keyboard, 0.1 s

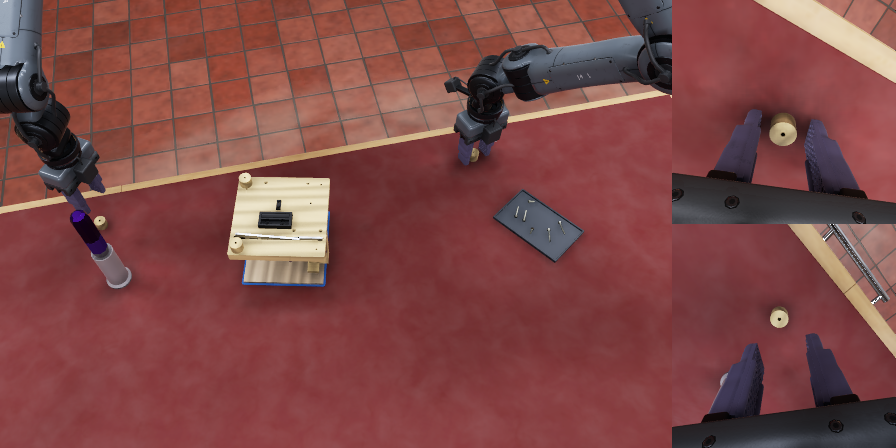R -507 978 710, 0 100 0, 38 0 93, 41. L 253 1060 863, 0 100 0, 88 0 47, 42. Base. Camera 1078, -3 84 55, 100 4 0

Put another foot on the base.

R> a2 f6 e3
